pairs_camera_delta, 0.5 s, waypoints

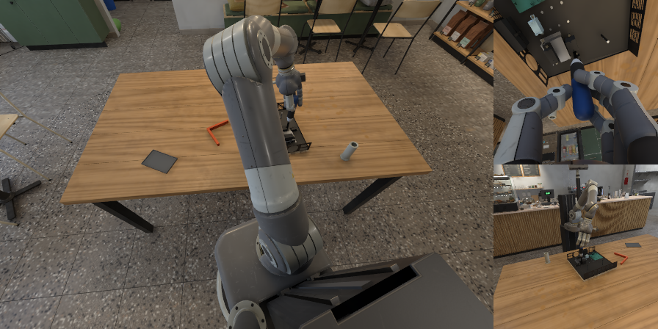R 209 -270 859, 33 48 82, 18 -88 44, 25, tips 0 -16 174, 30 5 173, 0 32 180, -30 7 174. Base. Head -22 57. Camera 780, 0 -55 -84

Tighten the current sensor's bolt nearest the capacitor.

position x=+0 y=-2 z=-2 rotation rx=-0.2 ry=+0.0 rz=+0.1 grip=-15 thumb thumb_x=+0 thumb_y=+18 thumb_z=-8 index index_x=+0 index_y=+0 index_z=+0 middle middle_x=+0 middle_y=-32 middle_z=-11 ring ring_x=+0 ring_y=-2 ring_z=-1 | head pan=+0.1 tilt=+0.0
